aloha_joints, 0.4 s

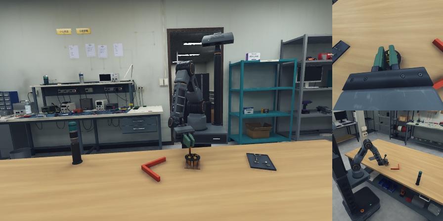R joints 23 29 131 124 60 17, 526 -53 103, 86 41 -30, 43 -90 0, 11. Torso joints 405. Base. Camera 1251 -54 369, -98 -14 -15, -14 99 -4
[0.403, 0.505, 2.294, 2.162, 1.044, 0.297, 0.11, 0.405, 0.000, 0.000, 0.000]

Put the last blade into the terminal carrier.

[0.403, 0.516, 2.293, 2.166, 1.049, 0.288, 0.08, 0.405, 0.000, 0.000, 0.000]
